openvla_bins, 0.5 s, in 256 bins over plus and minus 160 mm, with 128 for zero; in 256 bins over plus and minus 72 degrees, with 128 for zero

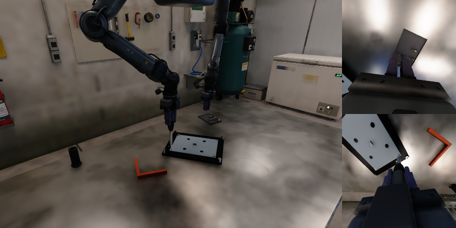R -2 35 977, 2 91 40, -61 33 -72, 32. L 241 -40 1359, -4 88 46, 77 -27 58, 14. Base. Camera 608, -1 -92 -40

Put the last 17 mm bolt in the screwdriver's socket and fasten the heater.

128 134 129 128 128 128 59 136 129 140 122 183 149 45 128 128 128
